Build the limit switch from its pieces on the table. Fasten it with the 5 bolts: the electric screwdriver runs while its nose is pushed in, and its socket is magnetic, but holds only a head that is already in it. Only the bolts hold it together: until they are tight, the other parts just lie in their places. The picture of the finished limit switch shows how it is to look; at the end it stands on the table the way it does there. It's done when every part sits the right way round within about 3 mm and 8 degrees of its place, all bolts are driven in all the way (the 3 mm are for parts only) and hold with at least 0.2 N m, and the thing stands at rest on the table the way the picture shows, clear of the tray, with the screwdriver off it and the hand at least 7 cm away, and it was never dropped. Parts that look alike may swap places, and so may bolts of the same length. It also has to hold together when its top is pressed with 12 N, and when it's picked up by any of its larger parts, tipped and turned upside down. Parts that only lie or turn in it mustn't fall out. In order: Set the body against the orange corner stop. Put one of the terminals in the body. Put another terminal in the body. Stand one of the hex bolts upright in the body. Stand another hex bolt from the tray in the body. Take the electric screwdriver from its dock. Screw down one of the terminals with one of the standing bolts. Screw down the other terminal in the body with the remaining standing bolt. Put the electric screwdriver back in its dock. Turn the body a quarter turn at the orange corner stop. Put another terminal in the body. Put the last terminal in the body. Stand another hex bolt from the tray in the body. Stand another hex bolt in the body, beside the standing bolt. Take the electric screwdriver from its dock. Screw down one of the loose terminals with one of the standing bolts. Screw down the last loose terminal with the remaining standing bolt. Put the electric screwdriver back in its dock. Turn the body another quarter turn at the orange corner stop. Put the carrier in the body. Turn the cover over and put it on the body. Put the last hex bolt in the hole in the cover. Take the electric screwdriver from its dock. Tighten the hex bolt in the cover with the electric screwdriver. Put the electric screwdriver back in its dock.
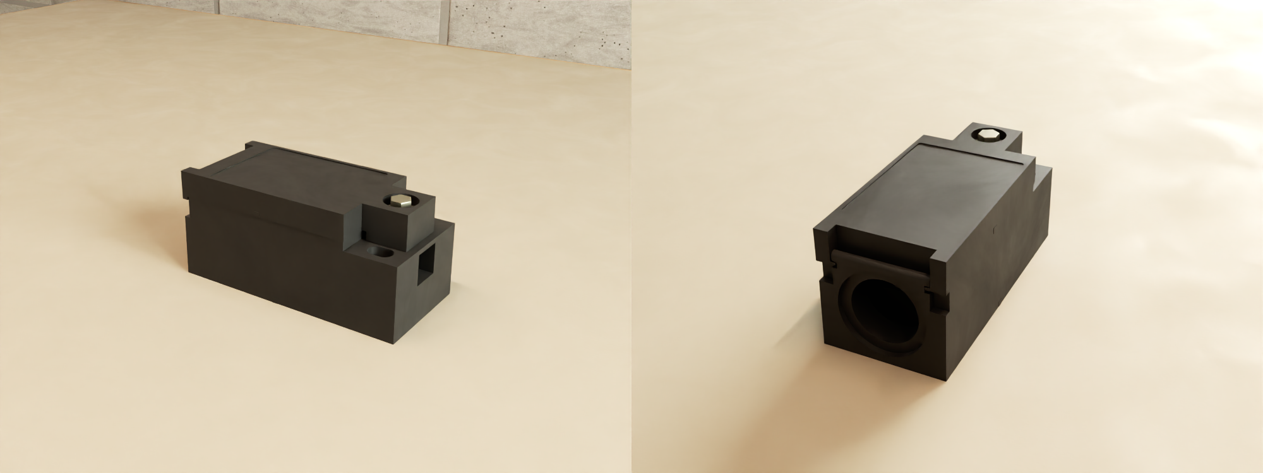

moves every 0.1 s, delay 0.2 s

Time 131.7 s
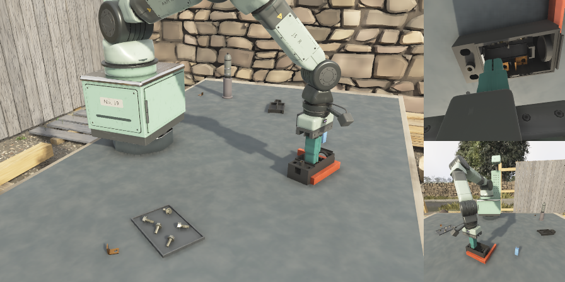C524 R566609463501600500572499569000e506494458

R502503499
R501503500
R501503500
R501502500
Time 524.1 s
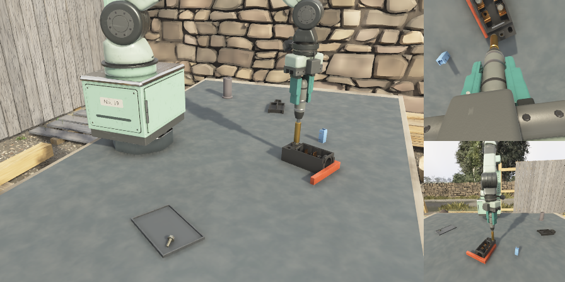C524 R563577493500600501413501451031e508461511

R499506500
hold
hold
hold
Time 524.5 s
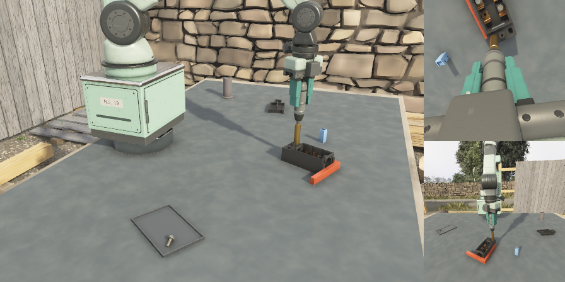C524 R563579493500600501413501451031e509462510

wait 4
R500500500
R500495500
R500488499
R503479497
R508478491
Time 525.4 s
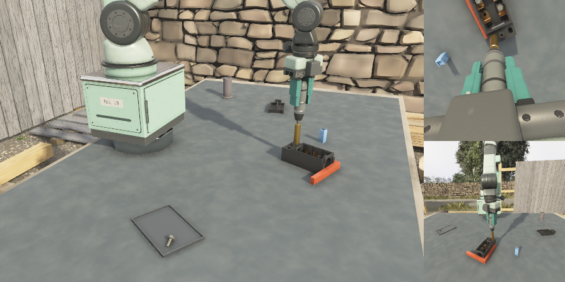C524 R563578493500600502413501451031e509461511

R516487481
R520496476
R515504482
R508506492
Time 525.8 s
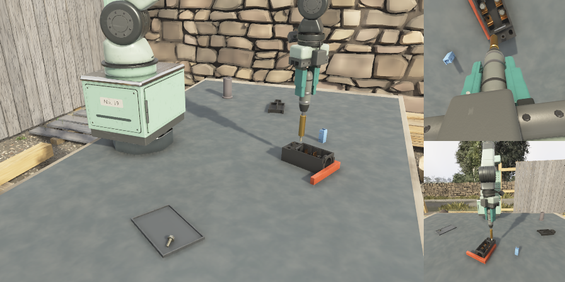C524 R567571489500600501413501451031e507460509

R503504497
hold
hold
hold
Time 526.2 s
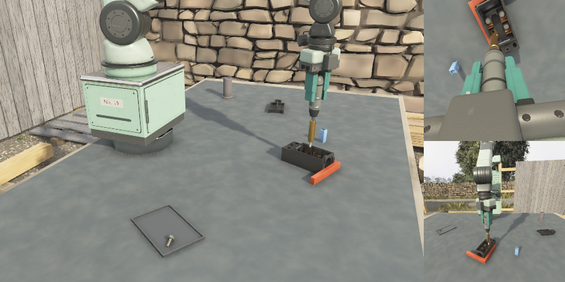C524 R571573484500600501413501451031e511464506

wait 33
R500501500
R500504500
R500506499
R500508499
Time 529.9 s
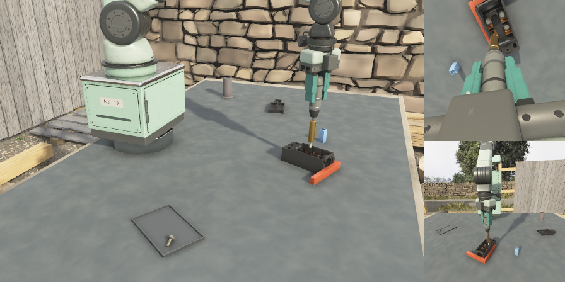C524 R571573484500600501413501451031e511464506

R501509500
R501510501
R501508501
R500504501
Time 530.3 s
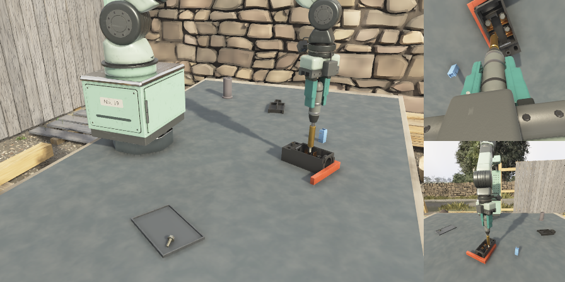C524 R571577484500600501413501451031e512466506

R500502500
R500501500
R500501500
R499500501
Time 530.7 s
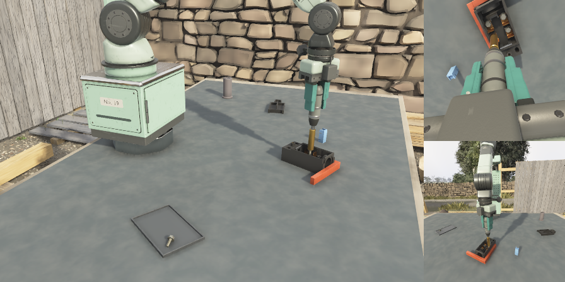C524 R571579484500600501413501451031e513467506

R499500501
R500500501
R500501501
R500502500
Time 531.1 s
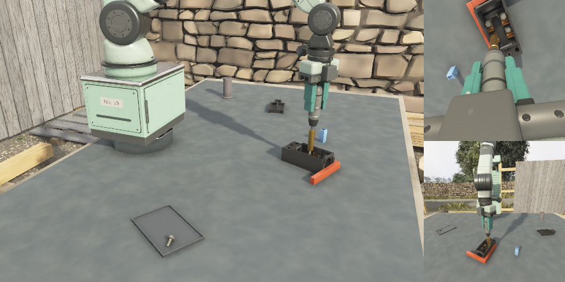C524 R571580484500600501413501451031e513467506

hold
hold
hold
hold
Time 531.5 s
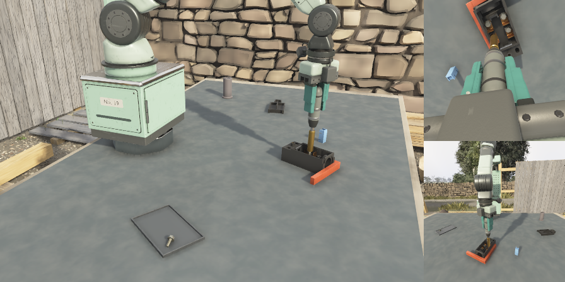C524 R571580484500600501413501451031e514468506

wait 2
R501500500
R502502501
R502503502
R501503502
R501502501
R501502500
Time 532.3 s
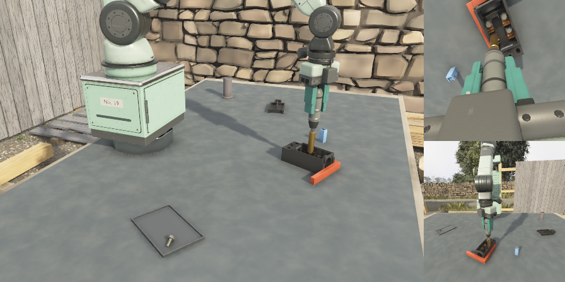C524 R572581485500600501413500451031e515469506

R501502500
hold
hold
hold
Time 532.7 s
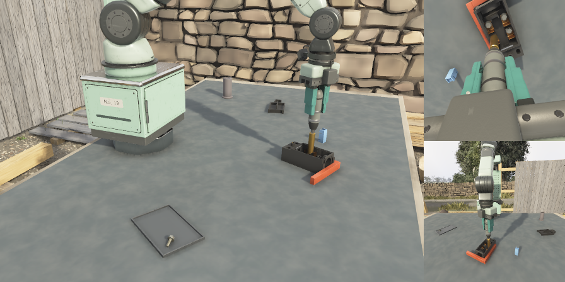C524 R572582485499600501413500451031e515470506

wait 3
R500503501
R500505501
R500506501
R500506501
R500507501
R500507501
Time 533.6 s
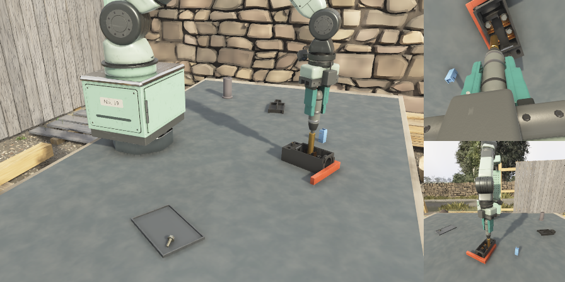C524 R572583485499600501413500451031e515470506

R500507501
R500508501
hold
R500509501
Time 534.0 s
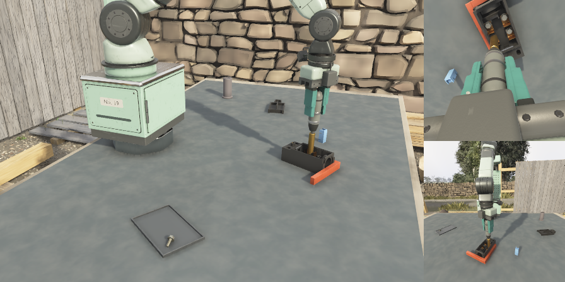C524 R572583485499600501413500451031e516470506

hold
hold
hold
hold
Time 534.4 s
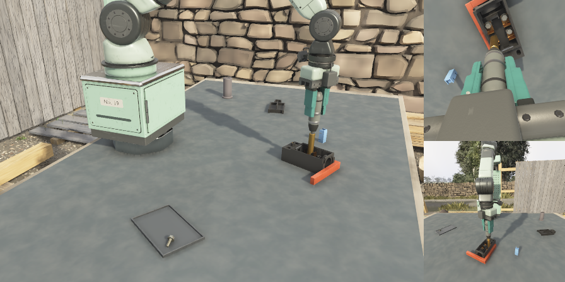C524 R572583485499600501413499451031e516470506

R500508501
hold
R500509501
hold
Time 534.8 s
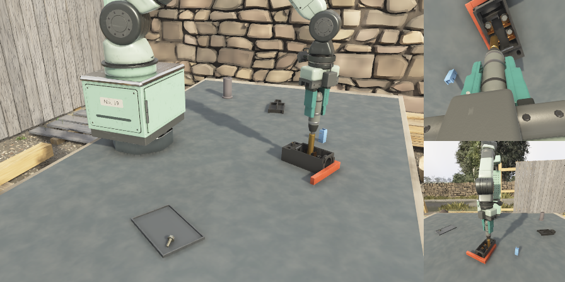C524 R572584485499600501413499451031e516470506

hold
hold
hold
hold
